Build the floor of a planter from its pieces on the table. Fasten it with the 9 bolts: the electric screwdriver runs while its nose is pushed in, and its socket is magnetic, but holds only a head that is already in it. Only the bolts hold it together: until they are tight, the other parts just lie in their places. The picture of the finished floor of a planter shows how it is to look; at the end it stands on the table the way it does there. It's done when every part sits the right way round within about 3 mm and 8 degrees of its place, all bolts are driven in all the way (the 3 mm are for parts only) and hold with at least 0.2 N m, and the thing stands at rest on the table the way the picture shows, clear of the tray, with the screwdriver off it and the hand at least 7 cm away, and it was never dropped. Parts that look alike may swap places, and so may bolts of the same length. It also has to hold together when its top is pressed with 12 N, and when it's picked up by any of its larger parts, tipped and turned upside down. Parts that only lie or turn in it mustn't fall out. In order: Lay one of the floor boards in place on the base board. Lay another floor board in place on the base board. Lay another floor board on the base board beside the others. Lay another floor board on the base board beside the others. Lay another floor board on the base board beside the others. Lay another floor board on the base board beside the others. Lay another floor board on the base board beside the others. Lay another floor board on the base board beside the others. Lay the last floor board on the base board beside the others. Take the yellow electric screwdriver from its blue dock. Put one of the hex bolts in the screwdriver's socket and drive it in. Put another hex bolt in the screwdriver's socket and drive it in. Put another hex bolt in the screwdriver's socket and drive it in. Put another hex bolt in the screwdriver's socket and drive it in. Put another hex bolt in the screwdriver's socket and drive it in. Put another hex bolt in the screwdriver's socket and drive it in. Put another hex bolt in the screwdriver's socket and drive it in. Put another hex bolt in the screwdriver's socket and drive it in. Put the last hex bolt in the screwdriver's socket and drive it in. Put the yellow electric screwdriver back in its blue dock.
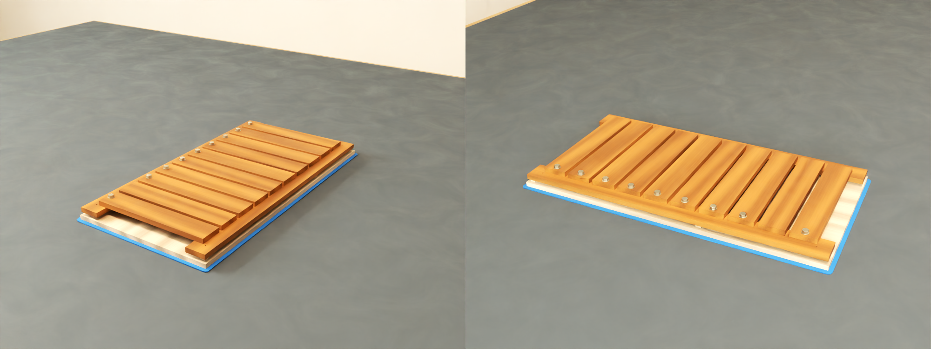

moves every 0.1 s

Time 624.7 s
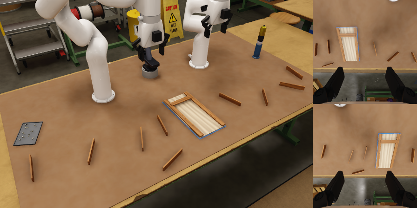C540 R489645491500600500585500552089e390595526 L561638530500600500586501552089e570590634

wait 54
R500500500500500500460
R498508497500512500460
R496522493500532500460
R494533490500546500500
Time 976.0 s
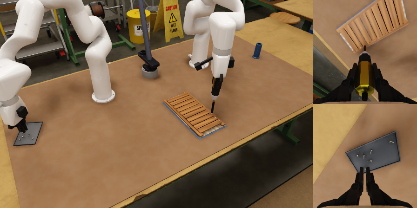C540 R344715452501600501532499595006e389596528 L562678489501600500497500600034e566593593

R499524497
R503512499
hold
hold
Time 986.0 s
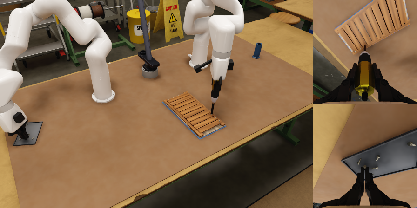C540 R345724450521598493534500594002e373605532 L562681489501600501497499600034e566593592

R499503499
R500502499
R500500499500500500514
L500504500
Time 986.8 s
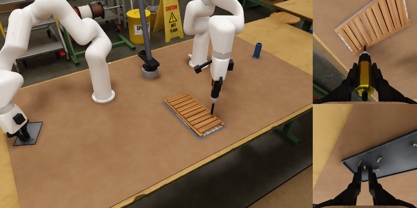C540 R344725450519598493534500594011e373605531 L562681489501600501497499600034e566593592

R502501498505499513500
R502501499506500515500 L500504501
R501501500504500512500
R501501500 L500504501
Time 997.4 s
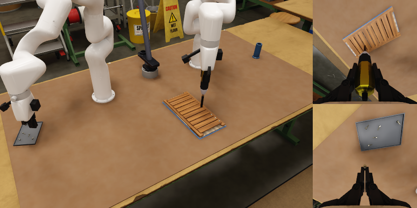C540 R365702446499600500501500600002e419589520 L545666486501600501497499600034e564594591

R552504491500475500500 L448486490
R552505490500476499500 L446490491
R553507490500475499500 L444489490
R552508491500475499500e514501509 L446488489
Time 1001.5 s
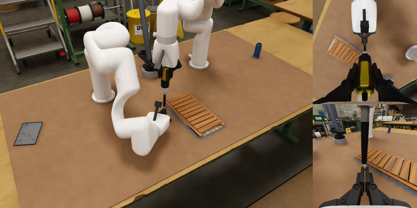C540 R502709475532518593595500468002e452620480 L504659478499600502406498534034e549605573

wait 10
R500499500
R500497500
R499494501
R499494501
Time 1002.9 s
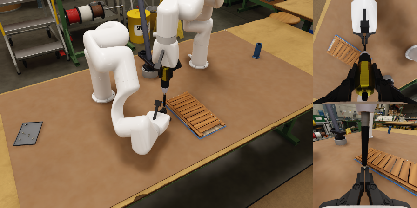C540 R502707476532518593595500468002e451619481 L504659478499600502406498534034e549605573

R500495501
hold
hold
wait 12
R500502500
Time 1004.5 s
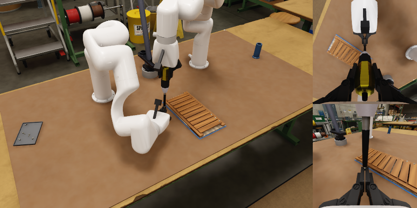C540 R502706476532518593595500468002e451619481 L504659478499600502406499534034e549605573

R500507500
R500509500
hold
hold
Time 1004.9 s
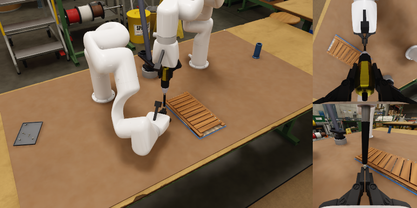C540 R502709476532518593595500468002e452620480 L504659478499600502406498534034e549605573

hold
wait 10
R499499500
R499496500
R499494500
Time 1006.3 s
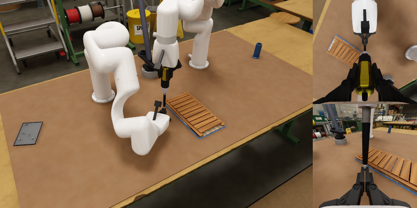C540 R502708476532518593595500468002e451620481 L504659478499600502406498534034e549605573

R499494499e502497503
R499496500
hold
hold
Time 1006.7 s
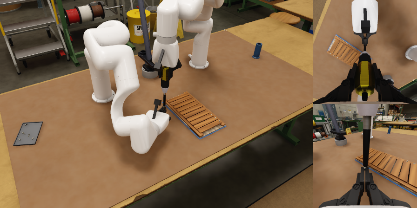C540 R502706476532518593595500468002e452619482 L504659478499600502406498534034e549605573

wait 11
R500501500
R500506499
R501510499
R500507499
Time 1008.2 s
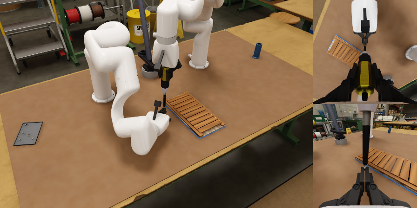C540 R502709475532518593595500468002e452620481 L504659478499600502406498534034e549605573

hold
hold
hold
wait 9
R500499500
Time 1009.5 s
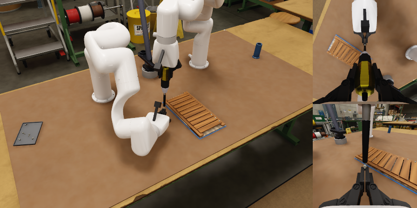C540 R502709475532518593595500468002e452620480 L504659478499600502406498534034e549605573

R500496501
R501493501
R501493501
R500495501
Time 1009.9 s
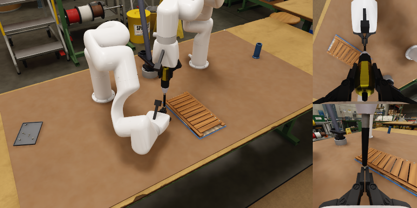C540 R502707475532518593595500468002e452619481 L504659478499600502406498534034e549605573

hold
hold
hold
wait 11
R500504499
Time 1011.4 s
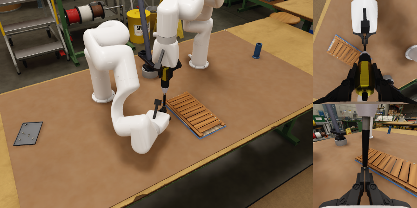C540 R502706476532518593595500468002e452619482 L504659478499600502406498534034e549605573

R500508499
R500508500
R500503500
hold
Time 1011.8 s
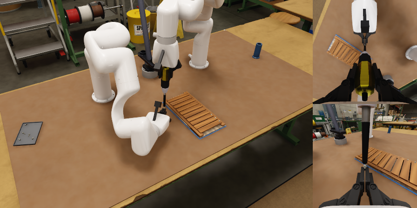C540 R502709475532518593595500468002e452620480 L504659478499600502406498534034e549605573

hold
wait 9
R500499500
R500496501
R500494501
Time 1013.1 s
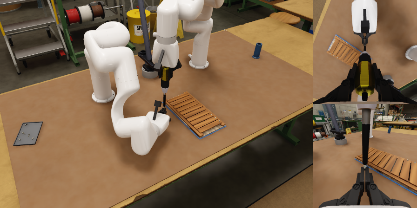C540 R502708476532518593595500468002e452620481 L504659478499600502406498534034e549605573

R500494501
R500496500
R500498500
hold
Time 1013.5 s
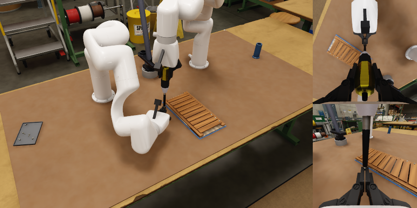C540 R502706476532518593595500468002e451619481 L504659478499600501406498534034e549605573

hold
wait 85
R500499499 L500499500500502500500
L500499500500511500500
L500499500500521500500
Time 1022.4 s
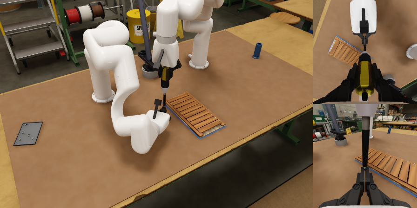C540 R502706476532518593595500468002e451619481 L504659478499600501407499536034e549605573

L500500500500526500500
R500500501 L499500500500527500500
L499500500500528500500
R500500500 L500499500500527500500
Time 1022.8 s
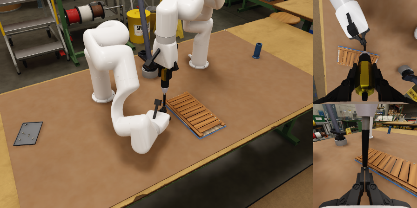C540 R502706476532518593595500468002e451619481 L503659478500600502431499572034e550606572

L500499500500526500500
L500499500500527500500
L500499500500528500500
L500499500500527500500
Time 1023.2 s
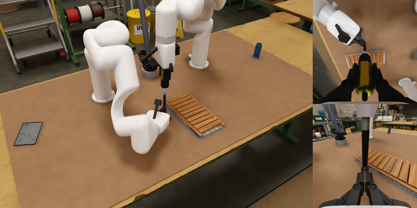C540 R502706476532518593595500468002e451619481 L503659478500600501465499594034e551606571

L499499500500526500500
L499499500500524499500
L500499500500507500500
L500499500500491500500
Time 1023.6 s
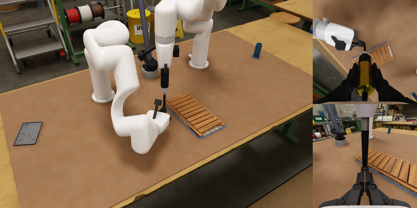C540 R502706476532518593595500468002e451619481 L503659478501600501494499600034e551606571

L500498500500489500500
hold
L500498500
hold
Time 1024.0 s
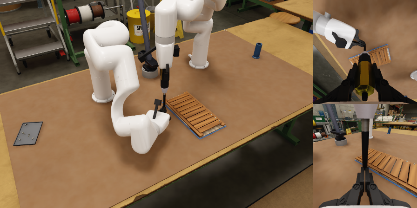C540 R502706476532518593595500468002e451619481 L503659478500600501482499598034e551606571

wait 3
R500500500
R499499500
hold
hold
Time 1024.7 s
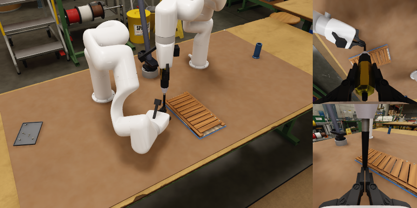C540 R502706476532518593595500468002e451619481 L503659478500600501482499598034e551606571

R500500500500500500514
R500500500500500500505
hold
hold
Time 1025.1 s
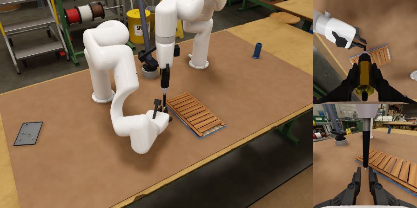C540 R502706476532518593595500468016e451619481 L503659478500600501482499598034e551606571

hold
hold
R500500498
R498500492
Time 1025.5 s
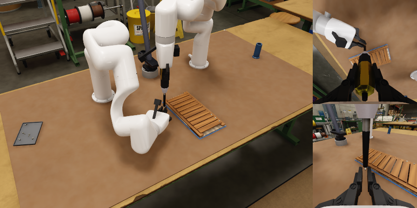C540 R502706475532518593595500468011e451619481 L503659478500600501482499598034e551606571

R496501486
R495500485
R496499487
R497499492
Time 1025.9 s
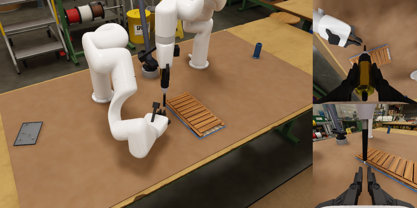C540 R500706470532518593595500468011e450621479 L503659478500600501482499598034e551606571

hold
hold
hold
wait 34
R498498494500500502500 L510500503
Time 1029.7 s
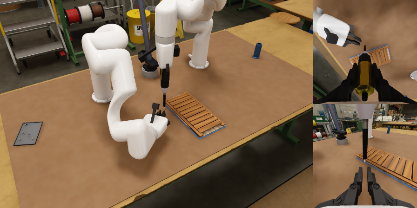C540 R500706469532518593595500468011e450622478 L503659478500600501482499598034e551606571

R494496482500501504500 L528503508500502500500
R487495476499504514497 L544505512499503500500
R479496480497507530506e501487511 L550506516500504500500
R477497488496511540500 L551506517500505500500
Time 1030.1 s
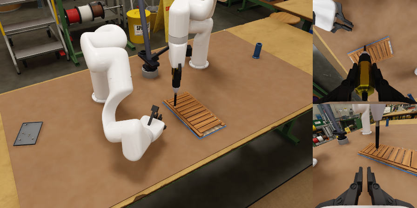C540 R495704461532527591590520462007e449620479 L518661483500600501487499599034e558598581

R476499493495514544500 L554506514500504500500
R476503498495517544500 L554506514501504500500
R478502500495520542500 L553506516501504499500
R477503500494523540500 L552506516500504499500
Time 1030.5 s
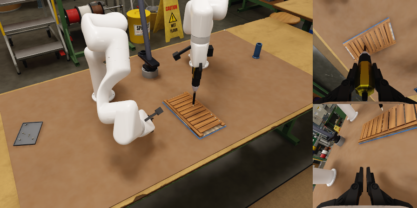C540 R485705459528552581550564441007e449609491 L541665489501600501493499600034e562593593

R476503498493525539500 L549508516500504500500
R478502498492527538500e492476535 L542515512500503500500
R476503498492530536500 L525524506
R477502499492533532500 L508527504
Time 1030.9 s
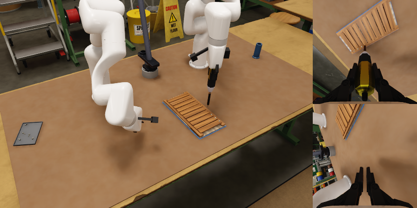C540 R475706458523574564485567427007e445599504 L557671494500600500497500600034e563591599

R476501498491536529500 L503521502
R476501498491538525500 L500510500
R473501498491541522500
R470501498491543520500 L499501500
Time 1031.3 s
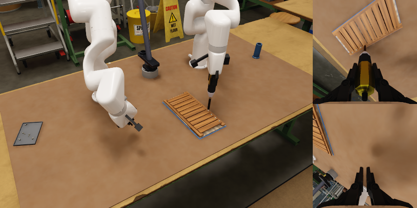C540 R464707457521588541427543446007e431591517 L558678495501600501497499600034e563591598

R467501498492545519500
R465501498493545517500 L500499500
R459502498494546517500
R457501497496547516500
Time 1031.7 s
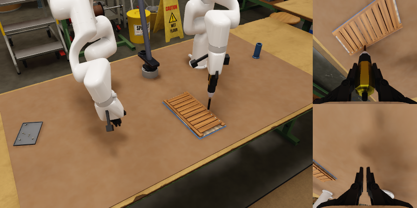C540 R449707456518597519402517503007e411589529 L558678495501600501497499600034e563591598

R455501498497549515500
R453499497498548513500
R447499497499550512500
R445500498499550510500
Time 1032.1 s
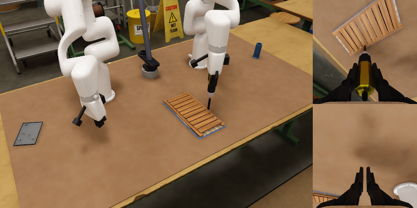C540 R432707455509599507421503561007e407590539 L558678495501600501497499600034e563591598

R446502500500549508500
R445502500501549507500
R447500497501546505500
R443500496500547504500
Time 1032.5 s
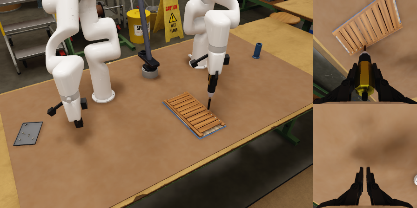C540 R409708455502600504479497598007e409589541 L558678495501600501497500600034e563591598

R442502497500546503500
R442503498500545502500
R440502497500545502500
R443500497499544502500
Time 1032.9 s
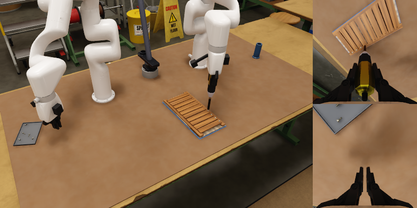C540 R382708453501600502552497585007e412589533 L558678495501600500497500600034e563591598

R442500498499545502500
R443501499499545502500
R447503499500544501500
R453509500499540501500
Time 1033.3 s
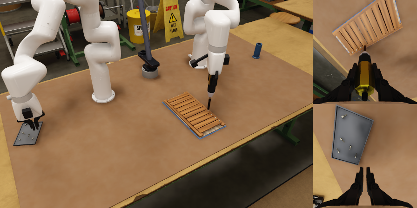C540 R357709452501600501594499534007e413590520 L558678495501600500497500600034e563591598

R462517500499532501500
R474525501500521501500e500512460
R488527500500509501500
R498522500
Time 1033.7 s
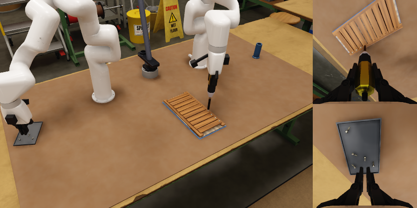C540 R346718452500600501600500501007e412595504 L558678495501600500497500600034e563591598

R501512500
hold
L500499500
hold
